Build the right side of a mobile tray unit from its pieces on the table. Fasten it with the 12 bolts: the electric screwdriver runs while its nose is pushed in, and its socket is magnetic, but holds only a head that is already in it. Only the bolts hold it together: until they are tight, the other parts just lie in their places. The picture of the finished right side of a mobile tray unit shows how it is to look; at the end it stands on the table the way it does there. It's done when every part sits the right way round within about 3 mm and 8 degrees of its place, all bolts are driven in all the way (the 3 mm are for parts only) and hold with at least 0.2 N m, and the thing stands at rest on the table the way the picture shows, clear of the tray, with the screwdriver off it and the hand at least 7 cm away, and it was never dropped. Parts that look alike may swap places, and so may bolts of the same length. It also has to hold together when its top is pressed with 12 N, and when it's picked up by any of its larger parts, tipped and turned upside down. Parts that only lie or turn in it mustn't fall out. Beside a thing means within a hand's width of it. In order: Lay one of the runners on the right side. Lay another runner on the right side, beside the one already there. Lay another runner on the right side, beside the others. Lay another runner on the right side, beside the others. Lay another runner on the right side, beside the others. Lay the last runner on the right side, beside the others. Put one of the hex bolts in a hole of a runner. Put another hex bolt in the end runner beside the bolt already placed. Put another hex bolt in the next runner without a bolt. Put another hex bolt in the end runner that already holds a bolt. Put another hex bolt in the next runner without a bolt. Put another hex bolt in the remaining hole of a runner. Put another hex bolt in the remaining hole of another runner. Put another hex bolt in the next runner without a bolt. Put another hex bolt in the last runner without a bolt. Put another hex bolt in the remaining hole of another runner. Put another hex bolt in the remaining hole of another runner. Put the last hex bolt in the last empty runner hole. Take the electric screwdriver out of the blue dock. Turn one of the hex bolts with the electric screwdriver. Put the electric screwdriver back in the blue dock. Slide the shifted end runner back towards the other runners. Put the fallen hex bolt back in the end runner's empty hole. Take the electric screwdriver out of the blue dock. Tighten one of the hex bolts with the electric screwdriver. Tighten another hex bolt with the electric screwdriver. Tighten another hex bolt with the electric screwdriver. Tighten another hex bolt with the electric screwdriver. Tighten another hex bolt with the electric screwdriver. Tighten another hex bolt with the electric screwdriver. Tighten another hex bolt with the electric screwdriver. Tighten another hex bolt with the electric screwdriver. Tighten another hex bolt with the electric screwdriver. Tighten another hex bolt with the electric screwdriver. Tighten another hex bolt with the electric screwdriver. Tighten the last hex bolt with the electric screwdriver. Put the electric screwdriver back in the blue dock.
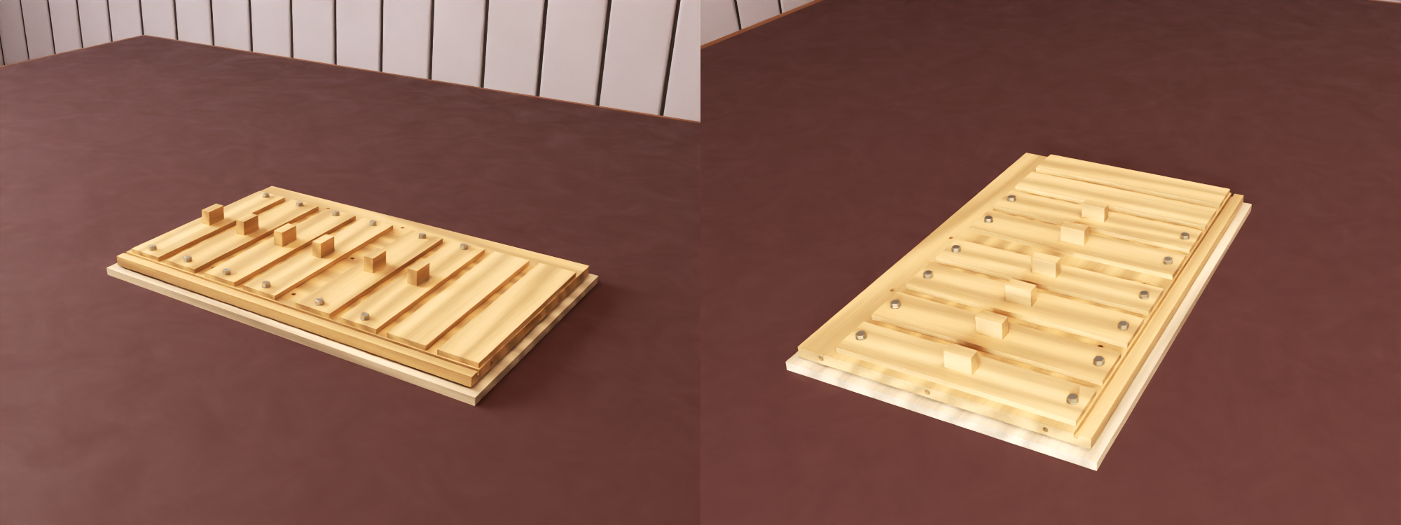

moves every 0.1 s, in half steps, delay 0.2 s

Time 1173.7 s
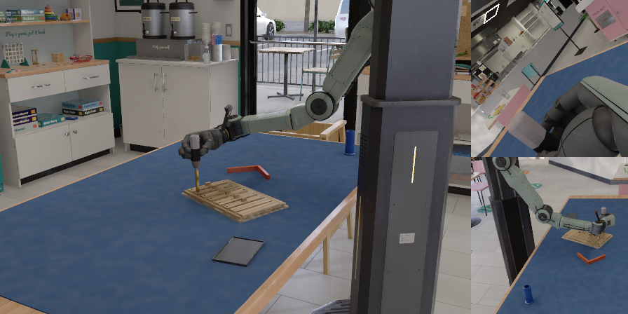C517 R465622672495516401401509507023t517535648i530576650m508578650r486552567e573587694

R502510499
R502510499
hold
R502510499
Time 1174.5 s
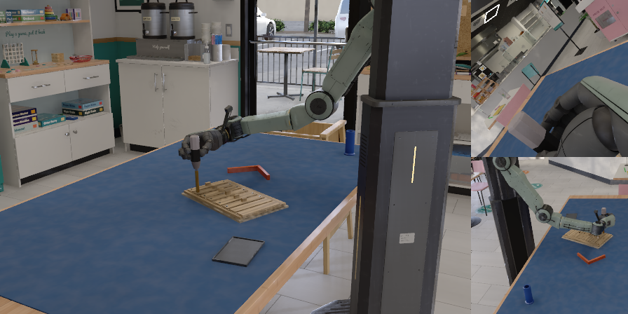C517 R465622672495516401401509506023t518535648i530576650m508578649r486552567e573587694

hold
hold
R504512498
hold
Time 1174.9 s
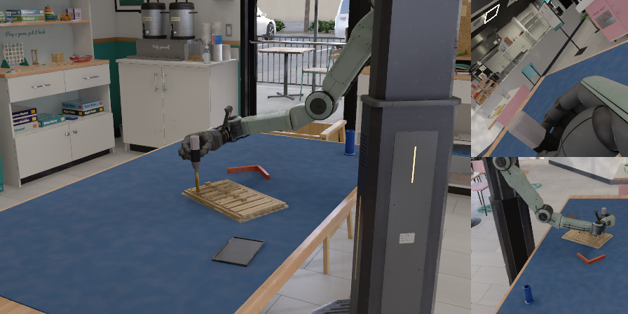C517 R465623672495516401401509506023t518535648i530576650m508578650r486552567e573587694

hold
hold
hold
R501512497
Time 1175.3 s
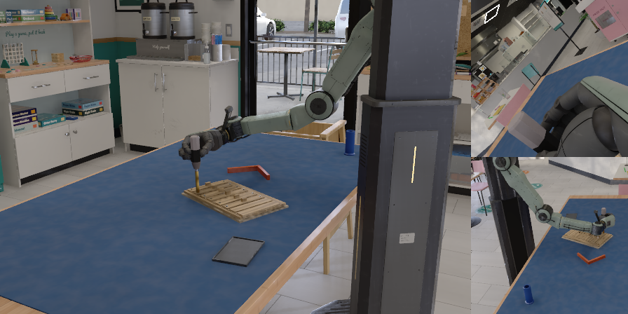C517 R465623672495516401401509507023t518535648i530576650m508578650r486552567e573587694

hold
hold
hold
hold
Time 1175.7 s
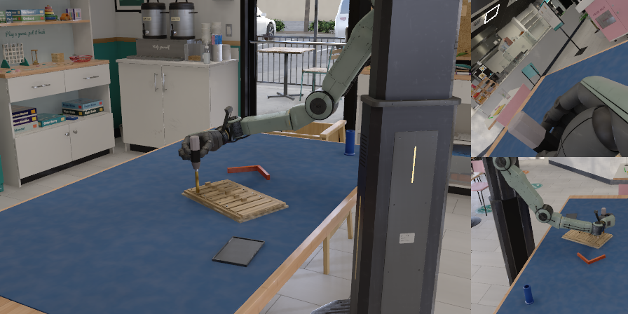C517 R465623672495516401401509506023t518535648i530576650m508578649r486552567e573587694

hold
R502512499t504540483
hold
hold
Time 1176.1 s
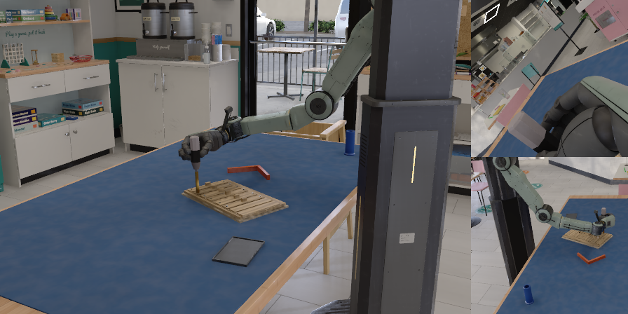C517 R465623672495516401401509506023t518535648i530576650m508578649r486552567e573587694

hold
hold
R502512499501502497500t504537485i497478492m499478490
Rm499479491
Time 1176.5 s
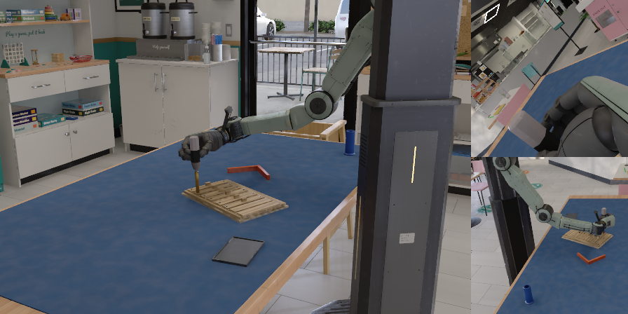C517 R465623672496516401401509506023t517537648i530578650m508580651r486552567e572587694

hold
Rt504538484m498480491
hold
hold
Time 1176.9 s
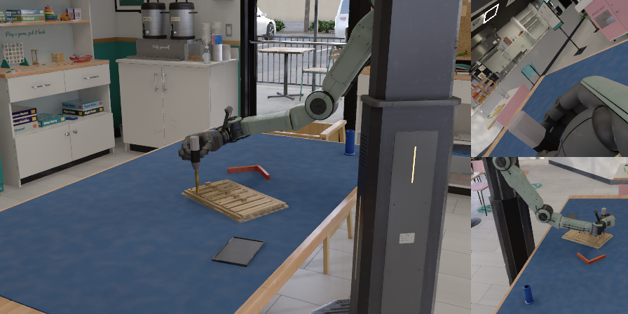C517 R465623672495516401401509507023t518536648i530577650m509579650r486552567e573587694

R502514499
hold
hold
hold
R501512497
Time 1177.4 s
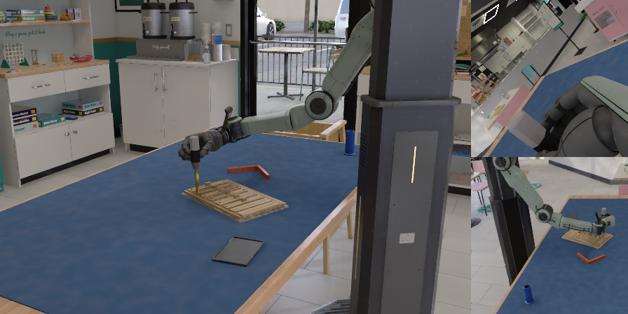C517 R465623672495516401401509507023t518536648i530577650m508579650r486552567e573587694

hold
R504512498
hold
Rt503538484
hold
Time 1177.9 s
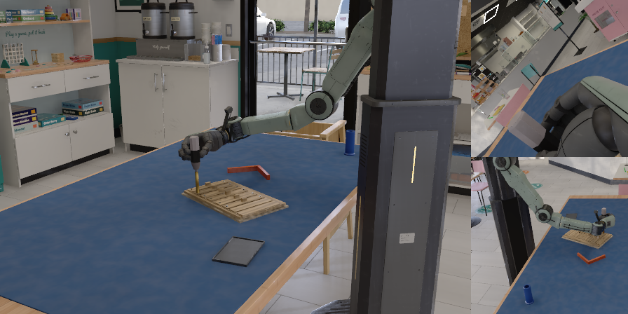C517 R465623672495516401401509507023t518536648i530577650m508579650r486552567e573587694

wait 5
R499512498502500495500
R488508497502500486500
R476506496503500479500
R466506494504500471500
R462510494504500467500
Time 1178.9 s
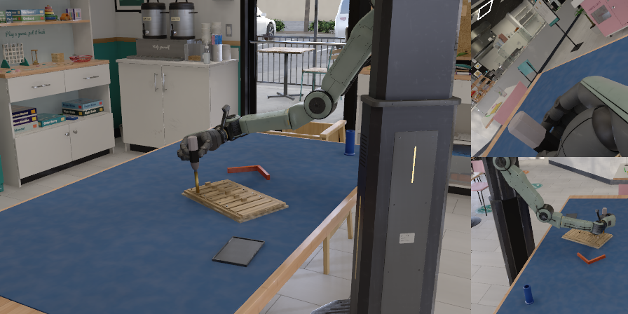C517 R463623672496517402401515507023t517536648i530577650m508579650r486552567e572587694

R462510494506500466500
R465510497506500471500
R474510497505500478500
R485504496504500485500
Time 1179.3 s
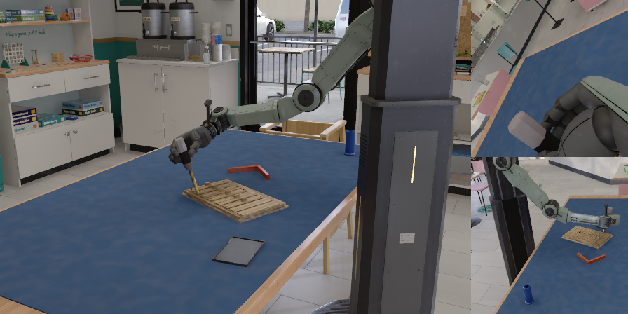C517 R455624671500519402408538507023t517536648i530577650m508579650r486552567e562580696

R495496498
R500488500
R505482502500502504500
R510476506499504512500
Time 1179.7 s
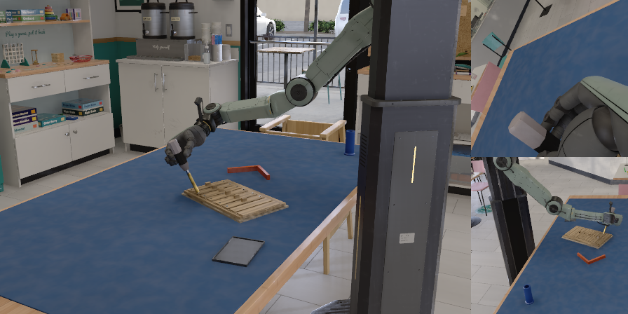C517 R452624671502521402412546508023t516536648i530577650m508579650r486552567e556576697

R518476514498504519500
R523474520497506526500t507538485
R526482523497506530500
R525488525495506531500
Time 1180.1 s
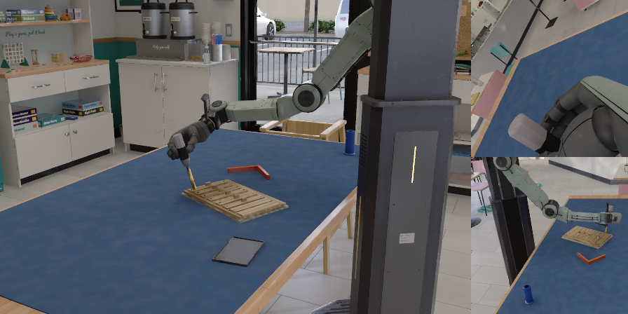C517 R454619673497521402407536510023t514536648i530576650m508579650r486552567e563581695

R524494526496506529500t508538484i498481493
R520496524496506524500t508539484
R514498515497504517500
R506498508498502510500
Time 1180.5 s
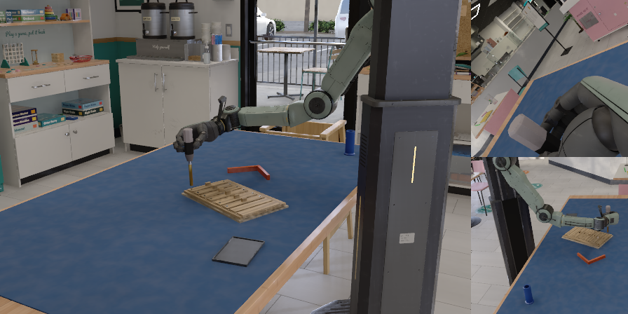C517 R460617678488518402402515514023t514535648i530576650m508579650r486552567e572587695

R502500504t508539484
hold
hold
hold
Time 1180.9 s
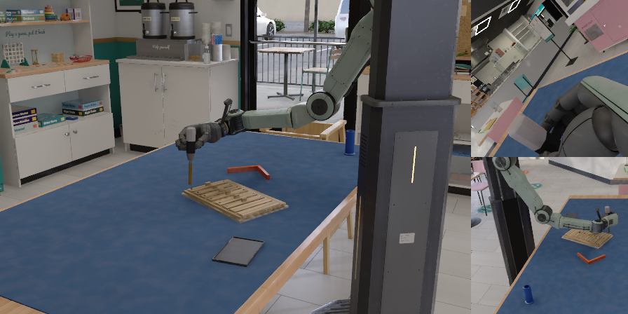C517 R461617680486516402402508516023t515535648i530576650m508579650r486552567e575588695

Rt509539484
hold
hold
hold
hold
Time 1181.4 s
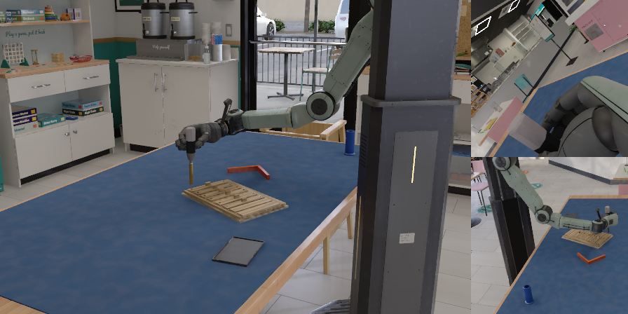C517 R461617680486516402402509516023t516535648i530576650m508579650r486552567e575588695

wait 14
Rt508539484
hold
hold
hold
hold
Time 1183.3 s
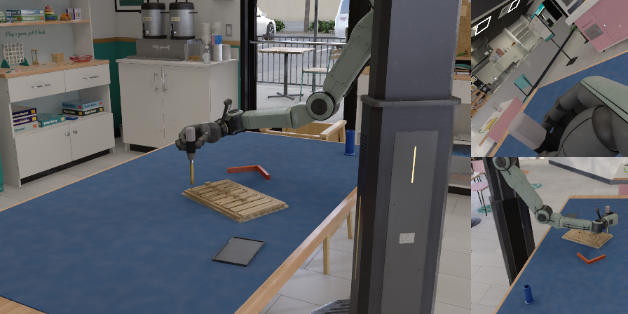C517 R461617680486516402402509516023t516535648i530576650m508578650r486552567e575588695

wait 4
R499502498t507540483
R496508497
R494510496
hold
R500500500
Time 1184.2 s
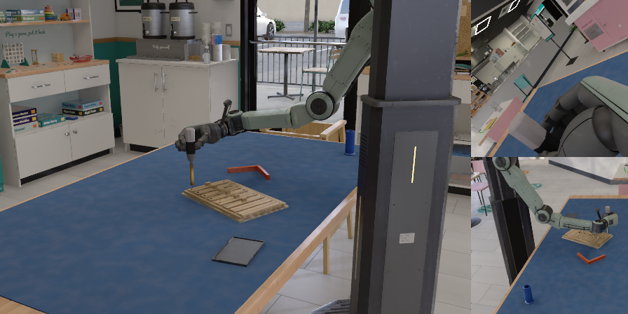C517 R460618680486516402402509516023t516535648i530576650m508578650r486552567e574587695

hold
hold
hold
hold
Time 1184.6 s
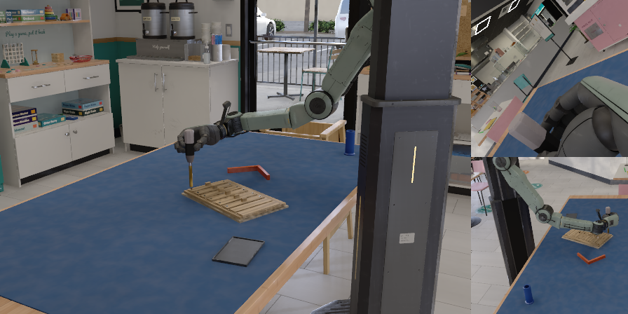C517 R460619679486516402402509516023t516535648i530576650m508578650r486552567e573587695

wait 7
R500500500
R503504501
R503506501
R500508500
R500504500
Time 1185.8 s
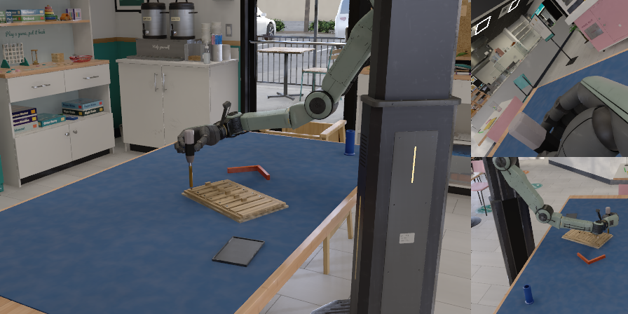C517 R460619679486516402402509516023t516535648i530576650m508578650r486552567e573587695

hold
hold
hold
hold
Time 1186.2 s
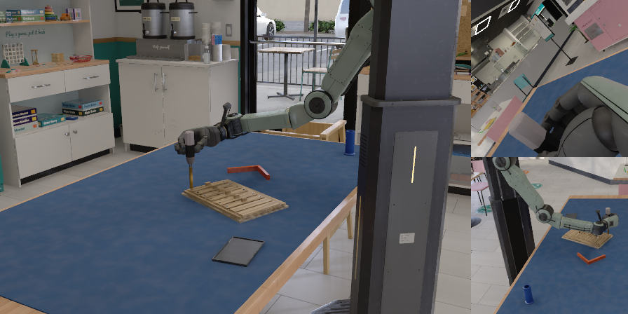C517 R460620679486516402402509516023t516535648i530576650m508578650r486552567e573587696

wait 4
R500504500
R500506500
R500508500
hold
R502508499
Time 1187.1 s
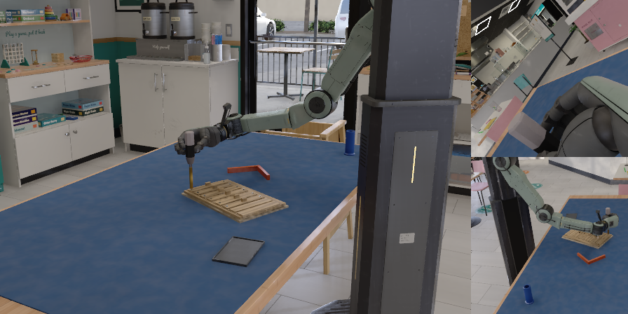C517 R460621680486516402402508516023t517535648i530576650m508578650r486552567e572586696

R502508499
R502508499
hold
R500508500m499481492
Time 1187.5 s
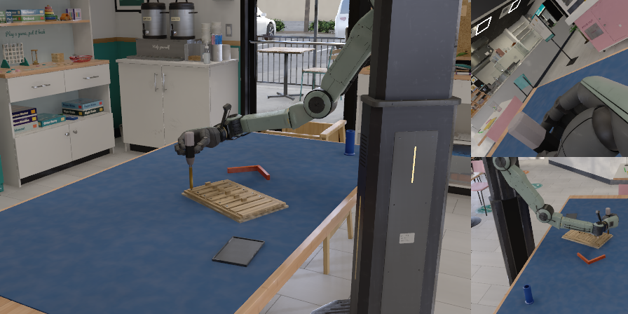C517 R460621680486516402402508516023t517535648i530576650m508578650r486552567e572586696

R500510500
hold
hold
R502508499
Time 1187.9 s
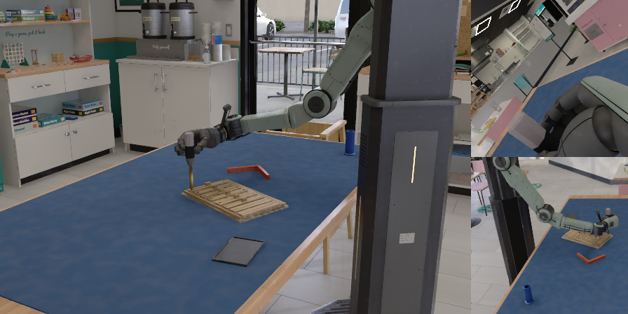C517 R460622680486516402402508516023t517535648i530576650m509578650r486552567e572586696

hold
R502508499
R502510499
hold
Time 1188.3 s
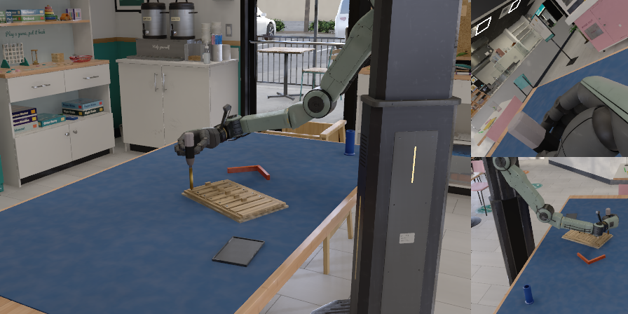C517 R460622680486516402402508516023t517535648i530576650m509578650r486552567e572586696

hold
hold
R502510499
hold
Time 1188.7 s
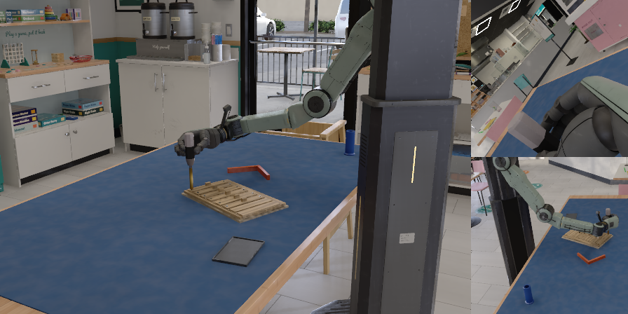C517 R460622680486515402402508516023t517535648i530576650m509578650r486552567e572586696

Rt505540483
hold
R502510499
hold
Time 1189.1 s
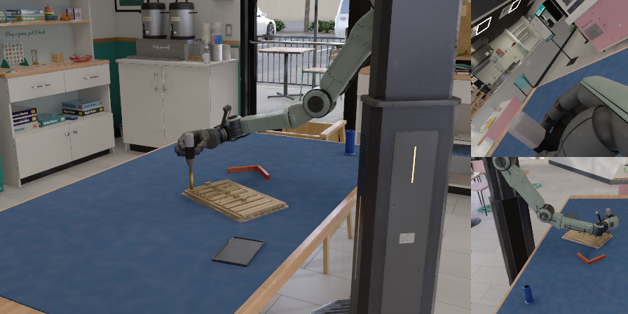C517 R460622680486515402402508516023t517535648i530576650m509578650r486552567e571586696

hold
hold
hold
R501510497
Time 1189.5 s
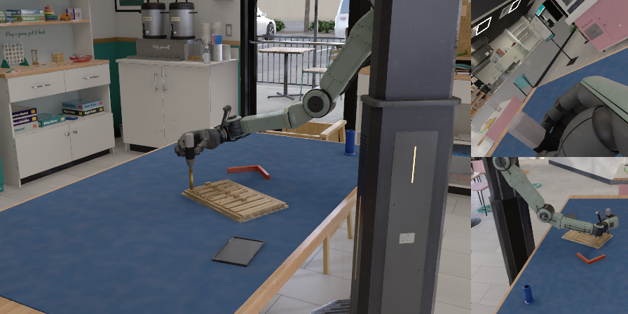C517 R460622680486515402402508516023t517535648i530576650m509578650r486552567e571586696

hold
hold
hold
hold
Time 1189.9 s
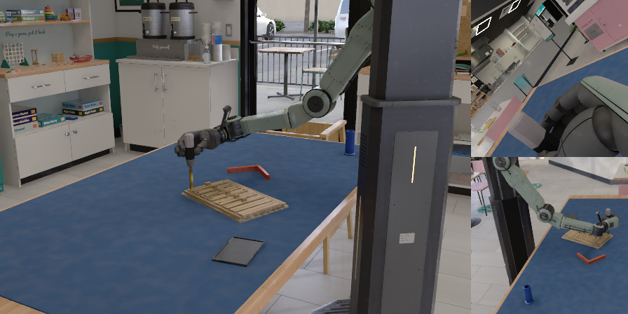C517 R460623680486515402402508516023t517535648i530576650m509578650r486552567e571586696

R502510499
hold
hold
hold
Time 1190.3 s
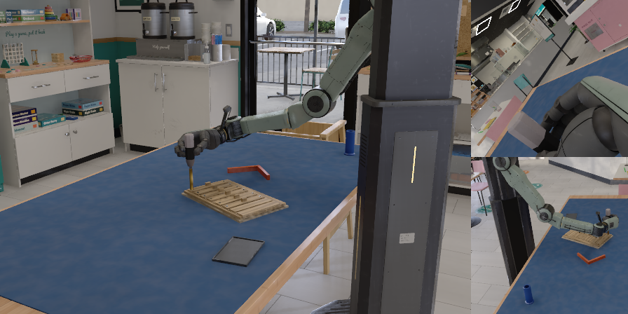C517 R460623680486515402402508516023t517535648i530576650m509578650r486552567e571586696

R502510499
hold
Rt504540483
hold
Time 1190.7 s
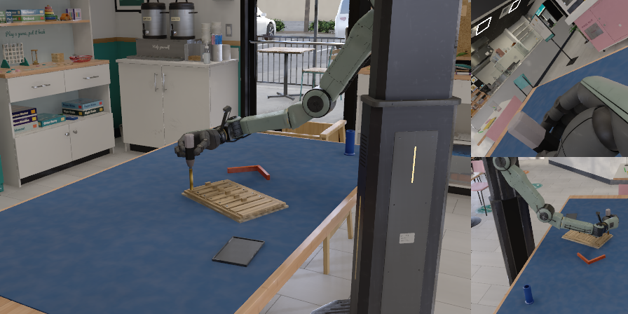C517 R460623680486515402402508516023t517535648i530576650m509578650r486552567e571586696

R502510499
hold
hold
R501510497t505538484m498480491
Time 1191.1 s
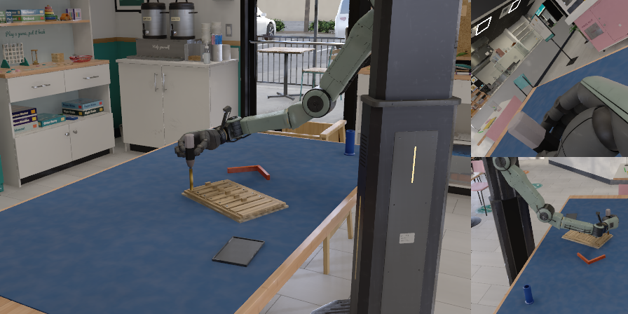C517 R460623680486515402402508516023t517535648i530576650m509578650r486552567e571586696

Ri497478492m498478490
hold
R502512499i498479492m499480491
Rt504538484
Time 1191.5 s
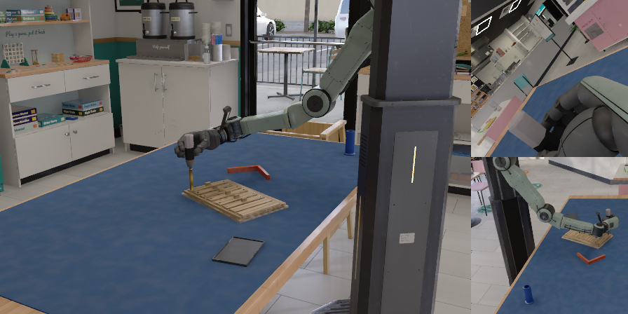C517 R460623680486515402402508515023t517536648i530577650m508579650r486552567e571585696

R502510499
hold
hold
hold
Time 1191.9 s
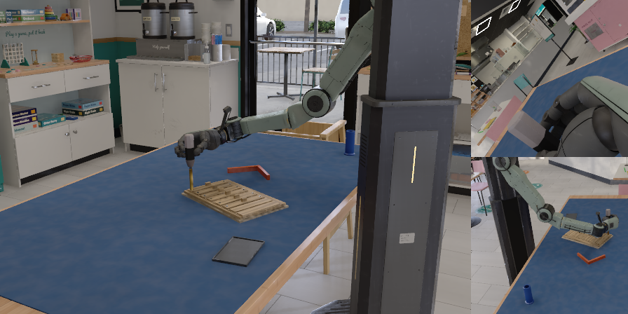C517 R460623680486515402402508516023t518536648i532577650m509579650r486552567e571585696

hold
hold
R509508500500500504500
R521504501497500512500
R530504503497500521500
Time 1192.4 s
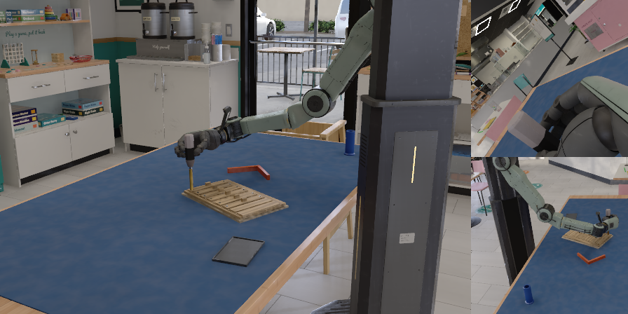C517 R460623680486515402402508516023t518536648i532577650m509579650r486552567e571586696

R537508502497500526500
R539512503494500529500
R540514505495500531500
R533512504495500527500
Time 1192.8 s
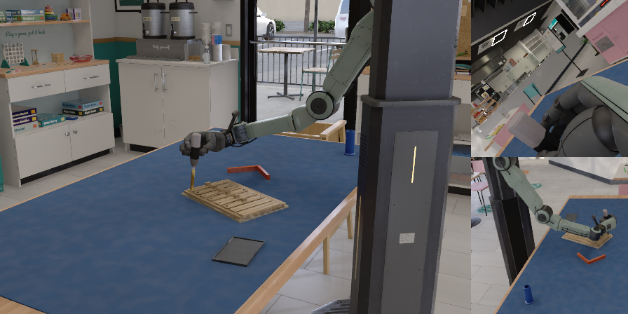C517 R466623680484512402401493516023t518536648i532577650m509579650r486552567e575588696

R523510502496500520500
R513504500499500512500
R506494499
R502486499
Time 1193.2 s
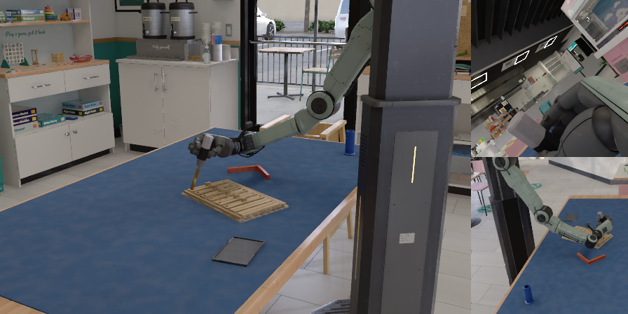C517 R473624681482505402405474516023t517536648i532576650m509579650r486552567e575587698

R500478500
R503480501
R503484501498500501500i497481493
R500490500t507539484
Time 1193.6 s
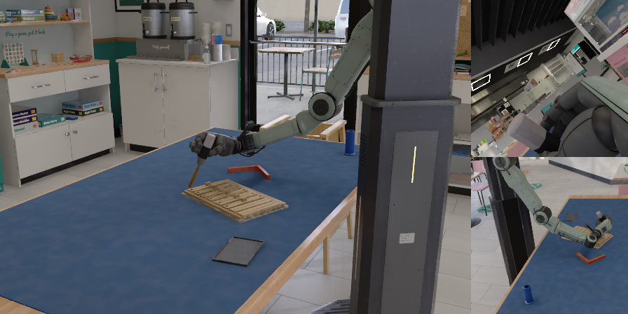C517 R473622681482505402405473516023t515535648i531576649m509579650r486552567e577589696

hold
hold
hold
hold
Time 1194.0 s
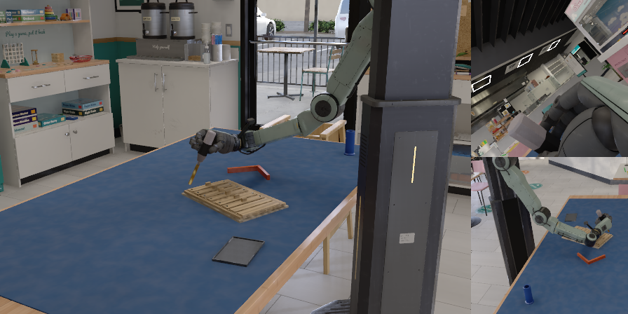C517 R473620681482505402405473516023t516535648i531576649m509579650r486552567e579589696

hold
hold
hold
Rt508539484
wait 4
